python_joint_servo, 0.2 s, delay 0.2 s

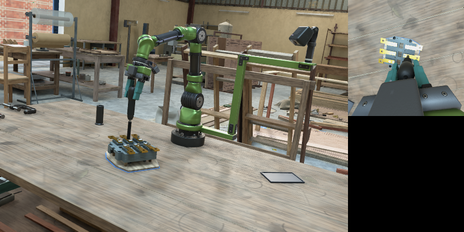R joints 5 0 -6 105 -17 70 -28, 387 -64 262, 27 -1 -96, -6 -100 0, 37. Camera 1481 820 532, -83 -51 -23, -54 83 10
arm.servo_j([0.087, 0.005, -0.100, 1.829, -0.291, 1.227, -0.480])
arm.gripper.move(0.037)

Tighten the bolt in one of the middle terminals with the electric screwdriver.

arm.servo_j([0.086, 0.005, -0.099, 1.848, -0.289, 1.207, -0.470])
arm.gripper.move(0.000)
